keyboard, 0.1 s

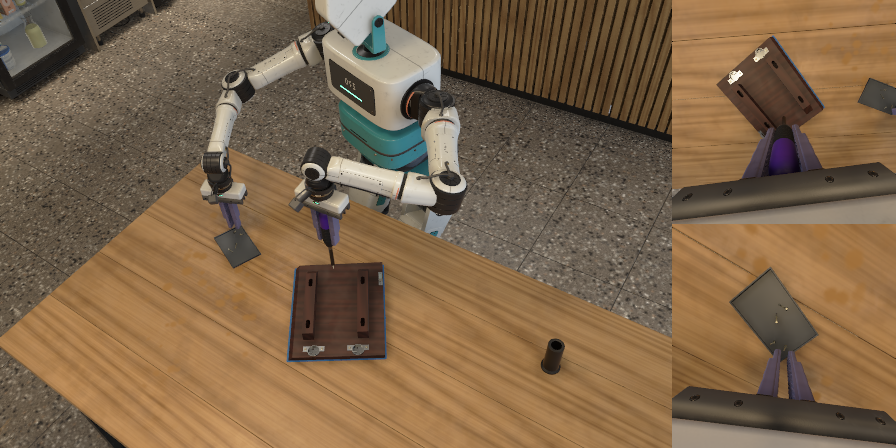R -470 1445 1355, 0 100 0, -97 0 25, 13. L -146 1235 1088, 0 100 1, -86 -1 52, 31. Base. Camera 1479, -8 74 67, 99 10 0

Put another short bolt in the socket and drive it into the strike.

L> d11 f3 s20 x8
